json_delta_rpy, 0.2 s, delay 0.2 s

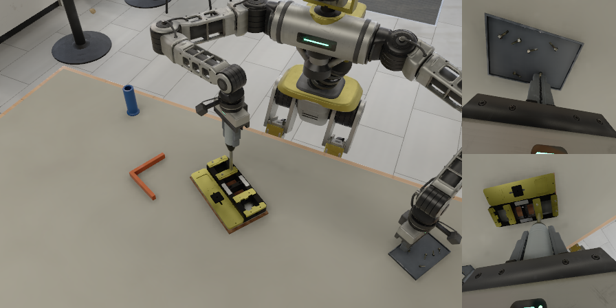R 402 -130 947, 0 0 -100, -50 -87 0, 38. L 412 419 775, 0 0 -100, 89 -46 0, 2. Base. Camera 1163 249 1799, -61 -30 -74, -45 89 0

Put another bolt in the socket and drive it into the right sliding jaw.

{"right": {"position": {"x": 0.0, "y": 0.0, "z": -0.6}, "grip": 0.25}, "left": {"grip": 0.00}}
